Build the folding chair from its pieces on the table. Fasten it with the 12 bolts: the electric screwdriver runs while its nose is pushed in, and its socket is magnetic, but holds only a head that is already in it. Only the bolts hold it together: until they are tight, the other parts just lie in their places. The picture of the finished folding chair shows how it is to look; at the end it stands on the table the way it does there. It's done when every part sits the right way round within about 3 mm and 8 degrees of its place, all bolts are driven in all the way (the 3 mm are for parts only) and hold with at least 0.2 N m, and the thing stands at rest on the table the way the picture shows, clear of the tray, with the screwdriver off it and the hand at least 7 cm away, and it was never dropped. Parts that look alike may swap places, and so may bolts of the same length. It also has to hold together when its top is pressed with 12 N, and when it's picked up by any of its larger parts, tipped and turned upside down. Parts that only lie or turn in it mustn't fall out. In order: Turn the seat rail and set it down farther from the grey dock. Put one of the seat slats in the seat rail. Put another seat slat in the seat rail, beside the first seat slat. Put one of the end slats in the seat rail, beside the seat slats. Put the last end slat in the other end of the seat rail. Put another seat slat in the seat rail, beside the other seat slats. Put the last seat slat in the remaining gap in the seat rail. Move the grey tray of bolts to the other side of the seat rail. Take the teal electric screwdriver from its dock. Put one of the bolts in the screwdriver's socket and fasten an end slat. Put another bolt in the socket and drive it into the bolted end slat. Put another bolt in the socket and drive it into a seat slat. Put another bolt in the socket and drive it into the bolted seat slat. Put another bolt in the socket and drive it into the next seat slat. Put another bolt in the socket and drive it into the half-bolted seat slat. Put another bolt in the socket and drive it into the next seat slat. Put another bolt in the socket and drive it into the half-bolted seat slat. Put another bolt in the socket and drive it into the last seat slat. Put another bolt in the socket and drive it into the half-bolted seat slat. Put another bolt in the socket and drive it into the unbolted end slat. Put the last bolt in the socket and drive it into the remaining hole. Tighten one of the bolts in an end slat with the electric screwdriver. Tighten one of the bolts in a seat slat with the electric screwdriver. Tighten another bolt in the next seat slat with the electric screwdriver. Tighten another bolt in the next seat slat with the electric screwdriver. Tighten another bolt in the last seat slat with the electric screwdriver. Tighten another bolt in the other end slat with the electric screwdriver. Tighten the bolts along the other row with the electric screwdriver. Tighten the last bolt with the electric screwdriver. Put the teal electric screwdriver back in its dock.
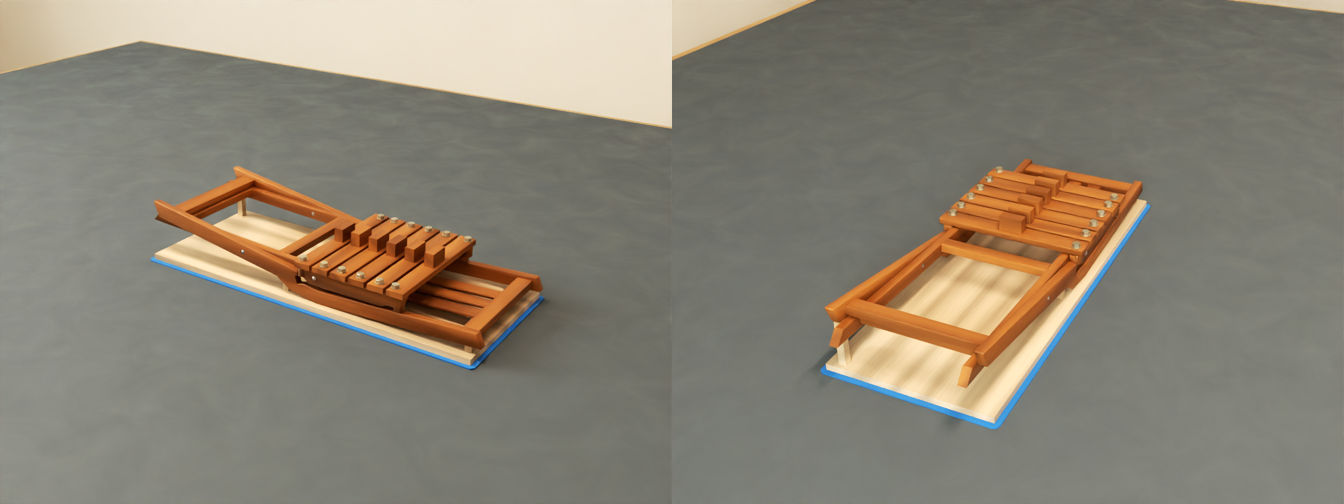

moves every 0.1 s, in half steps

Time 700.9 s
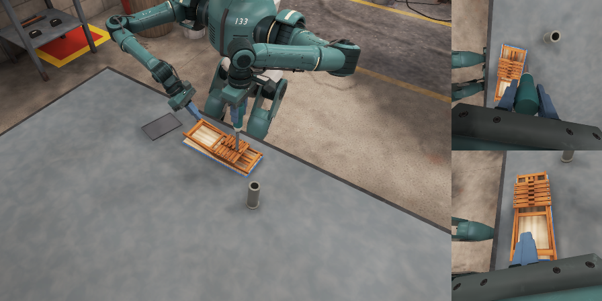C550 R474709472557578473458499409000e395655543 L511663420500600501444501417034e582625440

R417486567512498522500 L543500402
R415486567512500522500 L542502400
R415484567510500522500 L540500408
R415484567510500522500 L534498421
R415484567512498522500e490470569 L524498441
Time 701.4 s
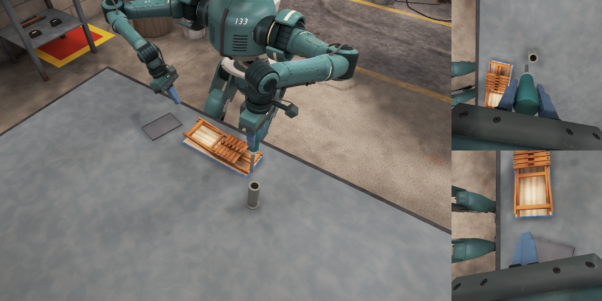C550 R452705489540590481458499409000e389647562 L522663396500600501444501417034e580627439

R415484567512498522500 L515498460e488494498
R417482567512500522500e496480568 L507498481
R417480567510500522500
R415486567510500522500 L500502500
R413480566510498522500
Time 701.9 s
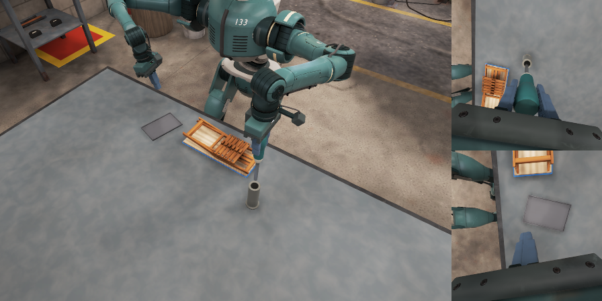C550 R430700506522597489458499409000e388643580 L524663391500600500444501417034e579627438

R415482569512500522500
R417482569512500522500e510494561
R425484560510500522500
R434486552509500518500
R451490536508500514500
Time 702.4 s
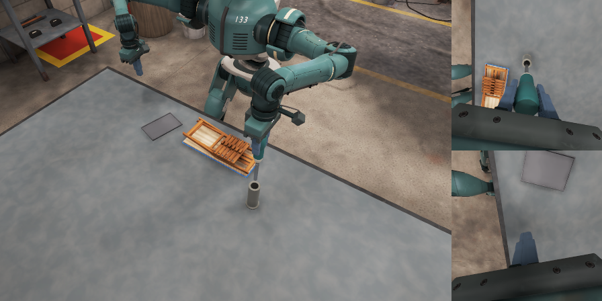C550 R410696522504600498458500409000e391643596 L524663391500600500444500417034e579626438

R468492523505500509500
R484496511
hold
hold
R500500500
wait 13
L500500500
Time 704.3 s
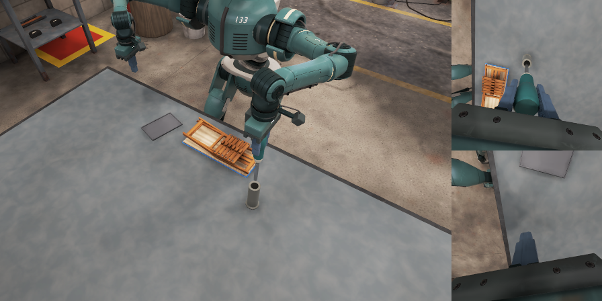C550 R406694525500600500458500409000e391643599 L524663391500600500444501417034e579626438

L500506500
L500514500
L500522500
L498530500
L500536500
